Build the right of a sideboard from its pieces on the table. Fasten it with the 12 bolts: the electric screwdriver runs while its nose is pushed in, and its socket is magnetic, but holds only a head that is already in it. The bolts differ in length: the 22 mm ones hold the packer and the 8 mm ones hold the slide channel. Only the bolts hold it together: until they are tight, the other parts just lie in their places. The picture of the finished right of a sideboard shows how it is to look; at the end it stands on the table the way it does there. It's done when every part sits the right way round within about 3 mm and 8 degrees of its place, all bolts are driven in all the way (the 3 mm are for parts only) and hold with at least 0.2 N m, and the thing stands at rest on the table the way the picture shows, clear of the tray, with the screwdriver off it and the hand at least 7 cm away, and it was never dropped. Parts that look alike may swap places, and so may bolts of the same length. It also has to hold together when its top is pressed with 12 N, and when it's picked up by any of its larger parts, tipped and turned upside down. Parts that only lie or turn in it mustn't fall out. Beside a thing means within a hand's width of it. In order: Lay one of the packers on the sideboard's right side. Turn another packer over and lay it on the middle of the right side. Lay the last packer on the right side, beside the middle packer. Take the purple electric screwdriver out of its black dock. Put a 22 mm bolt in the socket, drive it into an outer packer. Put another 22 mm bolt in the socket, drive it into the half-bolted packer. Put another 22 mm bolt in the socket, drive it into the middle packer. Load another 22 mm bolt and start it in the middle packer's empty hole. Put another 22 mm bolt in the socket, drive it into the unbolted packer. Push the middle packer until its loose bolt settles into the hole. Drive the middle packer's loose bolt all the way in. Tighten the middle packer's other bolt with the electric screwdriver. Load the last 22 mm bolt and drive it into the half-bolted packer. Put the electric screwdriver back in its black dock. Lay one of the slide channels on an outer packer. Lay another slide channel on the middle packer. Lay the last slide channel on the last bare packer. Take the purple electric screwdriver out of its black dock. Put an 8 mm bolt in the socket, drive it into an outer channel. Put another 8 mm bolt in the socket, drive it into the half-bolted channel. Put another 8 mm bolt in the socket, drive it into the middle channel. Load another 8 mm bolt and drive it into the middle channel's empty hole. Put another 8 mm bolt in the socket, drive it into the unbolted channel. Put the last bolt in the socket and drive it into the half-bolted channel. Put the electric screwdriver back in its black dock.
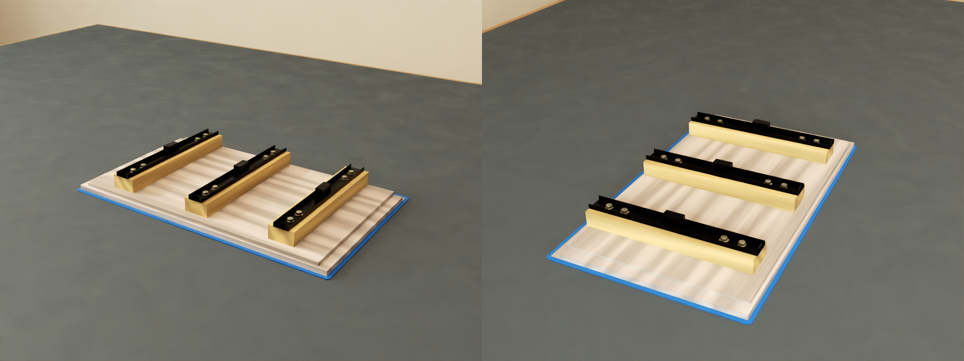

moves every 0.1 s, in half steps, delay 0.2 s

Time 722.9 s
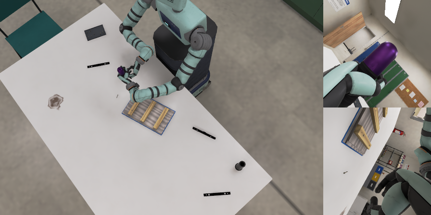C570 R417942477413548493506495400004t514528591i515551592m505537562e413939564 L424898460511478597599510491000t531448587i516472563m505473562e508936449

R442486544494518473500 L580532455496498505500
R426488528495516475500e476486534 L580530455494496506500m500489486
R416490513493514476500 L581528452494496506500
R406492505493514476500 L577528457496498505500e549506493
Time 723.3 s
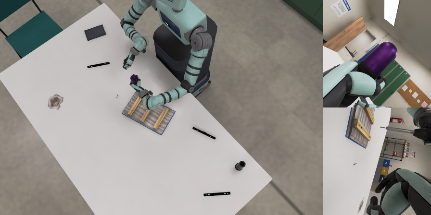C570 R407940490425566500492491401004t514528591i515551592m505537562e412940575 L441906450507480598599512495000t531448587i516472563m505473562e523940447

R404492501494514478500 L565530465495498503500e527512508
R419492500495512482500 L544536477m499489486e505514518
R443494500495508487500 L522538490e490512519
R470496501498504492500 L510532497498502501500
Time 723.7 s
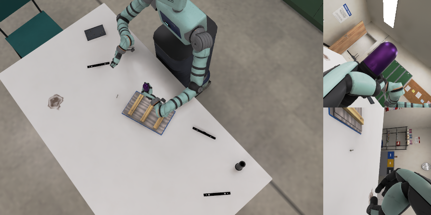C570 R387939490438578504480489403004t515528591i515551592m505537562e405934578 L456914440504483599599515499000t531448587i516472563m505473562e531943449

R492496502 L504522502
L502510503
L502500503498500501500
R502496503
